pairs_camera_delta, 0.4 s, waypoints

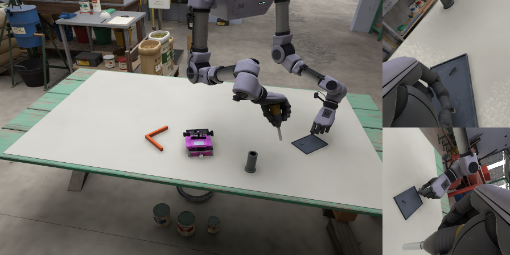R 335 -30 1071, 43 85 30, 72 -52 46, 26, tips 15 22 124, 22 64 125, 5 62 126, -12 56 122, -30 57 109. L 604 29 1347, 2 79 61, 61 -49 62, 0, tips 16 -41 108, 21 -53 109, 5 -45 65, -12 -42 58, -28 -40 52. Base. Camera 827, 1 -82 -58

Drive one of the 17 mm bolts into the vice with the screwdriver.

R: position x=+0 y=-1 z=-1 rotation rx=+0.0 ry=+0.0 rz=+0.0 grip=-15 thumb thumb_x=+5 thumb_y=+38 thumb_z=-14 index index_x=-2 index_y=-28 index_z=-13 middle middle_x=+0 middle_y=-11 middle_z=-4 ring ring_x=+0 ring_y=+0 ring_z=+0 little little_x=+0 little_y=+0 little_z=+0 | L: position x=+0 y=+0 z=+0 thumb thumb_x=+1 thumb_y=-3 thumb_z=+0 index index_x=+0 index_y=+4 index_z=-2 middle middle_x=+0 middle_y=+0 middle_z=+0 ring ring_x=+0 ring_y=+0 ring_z=+0 little little_x=+0 little_y=+0 little_z=+0 | base forward=+0 left=+0 turn_left=+0.0
